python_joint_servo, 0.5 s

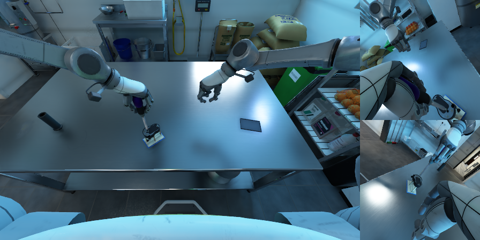R joints 88 60 -103 91 -37 49 99, 581 -128 202, 0 0 -100, -18 98 0, 4, tips 17 36 122, 19 65 124, 7 47 80, -11 43 72. L joints 113 73 -129 119 -56 21 145, 493 159 242, 2 7 -100, -34 94 6, 20, tips 16 -32 133, 26 -69 135, 7 -68 134, -11 -46 60. Torso joints 710. Base. Head 0 52. Camera 131 0 641, 61 0 -79, 0 -100 0
right.servo_j([1.538, 1.047, -1.796, 1.581, -0.646, 0.851, 1.733])
right.gripper.move(0.004)
right.move_thumb(0.017, 0.036, 0.122)
right.move_index(0.019, 0.065, 0.124)
right.move_middle(0.007, 0.047, 0.080)
right.move_ring(-0.011, 0.043, 0.072)
left.servo_j([1.980, 1.266, -2.244, 2.077, -0.973, 0.368, 2.528])
left.gripper.move(0.020)
left.move_thumb(0.016, -0.032, 0.133)
left.move_index(0.026, -0.069, 0.135)
left.move_middle(0.007, -0.068, 0.134)
left.move_ring(-0.011, -0.046, 0.060)
torso.move(0.710)
base.move(0.000, 0.000, 0.000)
head.move(0.000, 0.908)

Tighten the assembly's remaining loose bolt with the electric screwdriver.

right.move_thumb(0.018, 0.036, 0.122)
right.move_index(0.018, 0.065, 0.123)
right.move_middle(0.007, 0.047, 0.081)
left.servo_j([1.953, 1.249, -2.260, 2.076, -0.994, 0.329, 2.531])
left.gripper.move(0.005)
left.move_thumb(0.009, -0.069, 0.117)
left.move_index(0.023, -0.050, 0.127)
left.move_middle(0.006, -0.052, 0.126)
